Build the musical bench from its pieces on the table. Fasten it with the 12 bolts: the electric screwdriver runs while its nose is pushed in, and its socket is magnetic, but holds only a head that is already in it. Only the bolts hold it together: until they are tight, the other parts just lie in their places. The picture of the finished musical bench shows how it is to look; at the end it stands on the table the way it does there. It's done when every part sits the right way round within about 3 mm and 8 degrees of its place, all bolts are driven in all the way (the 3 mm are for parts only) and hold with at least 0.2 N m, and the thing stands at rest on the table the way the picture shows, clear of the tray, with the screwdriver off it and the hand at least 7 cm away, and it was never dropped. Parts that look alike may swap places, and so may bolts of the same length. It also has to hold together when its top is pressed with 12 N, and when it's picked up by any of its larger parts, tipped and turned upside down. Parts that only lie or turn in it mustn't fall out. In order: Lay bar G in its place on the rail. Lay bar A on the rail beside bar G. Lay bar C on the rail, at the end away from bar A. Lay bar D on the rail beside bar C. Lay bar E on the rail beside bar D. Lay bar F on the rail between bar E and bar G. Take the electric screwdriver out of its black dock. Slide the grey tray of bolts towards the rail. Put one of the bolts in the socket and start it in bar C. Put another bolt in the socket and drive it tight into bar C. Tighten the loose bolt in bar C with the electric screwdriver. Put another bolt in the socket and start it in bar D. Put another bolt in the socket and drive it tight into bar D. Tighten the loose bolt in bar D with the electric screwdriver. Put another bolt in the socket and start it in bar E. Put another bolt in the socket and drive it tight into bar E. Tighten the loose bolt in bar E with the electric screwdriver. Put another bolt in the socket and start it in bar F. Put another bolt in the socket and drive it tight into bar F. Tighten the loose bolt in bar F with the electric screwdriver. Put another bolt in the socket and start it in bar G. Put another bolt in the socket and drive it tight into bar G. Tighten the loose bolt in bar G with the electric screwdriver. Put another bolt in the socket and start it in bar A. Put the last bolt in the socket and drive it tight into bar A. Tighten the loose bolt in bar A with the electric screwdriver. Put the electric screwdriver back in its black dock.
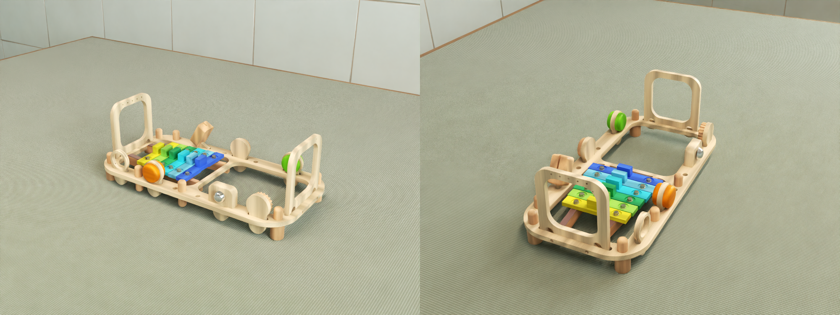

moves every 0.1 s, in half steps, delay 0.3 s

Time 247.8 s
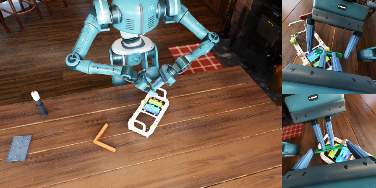C546 R522734481570568520527501404109e412697489 L520735480431570480473500596017e610694546

R448480496498500511500 L505524475529440450500
R430488497496500519500 L507530474539434448500
R414498498493500526500 L506534478544434451500
R401510503492500532500 L505534485542442462500
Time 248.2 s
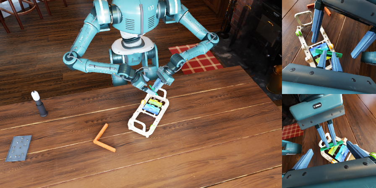C546 R517730480570569519526500404109e408694490 L521738477450583475454499589017e607692539

R393518506491500538500 L504532489533454471500
R387520507488500543500 L503528493521472484500
R385520508488500543500 L500522498511486494500
R383522506490500543500 L498514500506494499500
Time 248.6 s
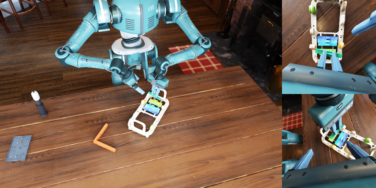C546 R500730480557581516526501403109e398687492 L523746472491599489419499559017e590689522

R385524506489500541500e464468523 L500506500502498500500
R397520503491498538500 Le502492498
R411516503492500532500
R433510503493500526500
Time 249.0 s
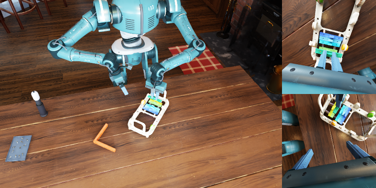C546 R476734481530595508526500403109e389681497 L524750471499600500411499546017e583690519

R454508503495500517500
R478502500498500509500
R492500500
hold
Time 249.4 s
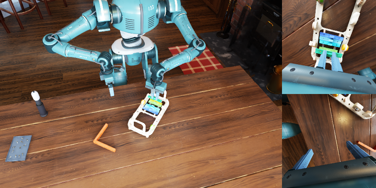C546 R457738482507600502526500403109e383676502 L524750471499600499411500546017e583689518

hold
hold
hold
hold
hold
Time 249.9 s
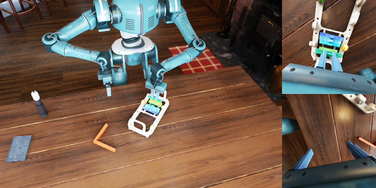C546 R454738482503600501526500403109e382675502 L524750471499600499411499546017e583689518

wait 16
L498504500
L498510498
L498520498
L500528500
L500536500
L498538500
L498534500
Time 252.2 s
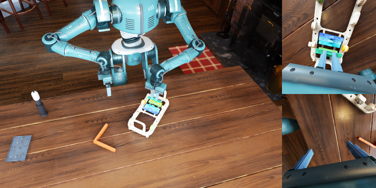C546 R454738482503600501526500403109e382675502 L523752471499600500411499546017e582690519

L500528500
L500520500
L500514502
L500508502
